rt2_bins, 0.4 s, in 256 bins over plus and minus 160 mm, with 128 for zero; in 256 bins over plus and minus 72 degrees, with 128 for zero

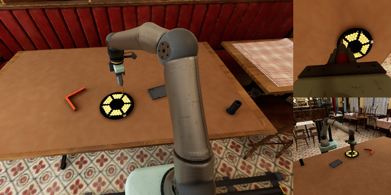R 584 230 138, -1 6 -100, -97 -24 0, 30. Base. Camera 9 141 653, 63 -7 -77, -12 -99 0

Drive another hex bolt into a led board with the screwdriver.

0 128 128 121 128 128 128 255 128 128 128
